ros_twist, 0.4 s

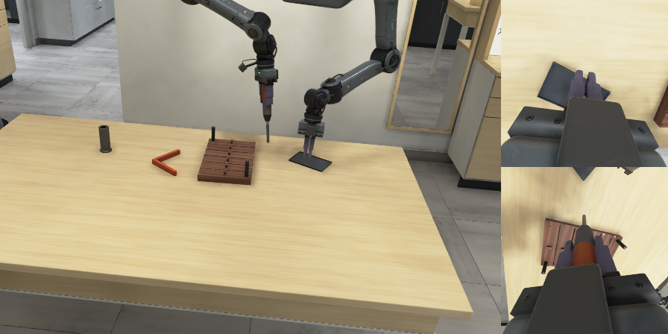R 332 -63 244, 11 16 -98, 68 71 19, 34. L 343 123 71, 19 2 -98, 16 -99 1, 8. Base. Camera 1960 490 893, -82 -30 -48, -38 93 6

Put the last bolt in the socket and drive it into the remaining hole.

right_twist: {linear: {x: -0.031, y: -0.074, z: -0.046}, angular: {x: -0.31, y: 0.23, z: 0.00}}
right_gripper: {position: 0.000}
left_twist: {linear: {x: -0.081, y: -0.064, z: -0.067}, angular: {x: 0.02, y: -0.03, z: -0.36}}
left_gripper: {position: 0.018}
cmd_vel: {linear: {x: 0.000, y: 0.000}, angular: {z: 0.000}}
